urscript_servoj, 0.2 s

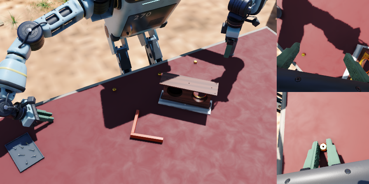R joints 95 80 -95 47 -37 95 -133, 364 -618 776, 0 71 -70, 100 1 0, 17. L joints 125 44 -82 113 96 -98 117, 470 190 942, 1 0 -100, 74 -67 1, 98. Torso joints 350. Base. Camera 1165 -598 1727, -60 30 -74, 44 90 0
servoj([1.6664, 1.3941, -1.6509, 0.8229, -0.6459, 1.6642, -2.3180]) # right
rq_move(216) # right
servoj([2.1757, 0.7726, -1.4368, 1.9686, 1.6741, -1.7167, 2.0374]) # left
rq_move(28) # left
set_torso([0.350])
set_base([0.000, 0.000, 0.0000])

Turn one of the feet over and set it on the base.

servoj([1.6834, 1.4116, -1.6403, 0.8492, -0.6607, 1.6699, -2.2961]) # right
rq_move(254) # right
servoj([2.1669, 0.7832, -1.4215, 1.9681, 1.6829, -1.7003, 1.9847]) # left
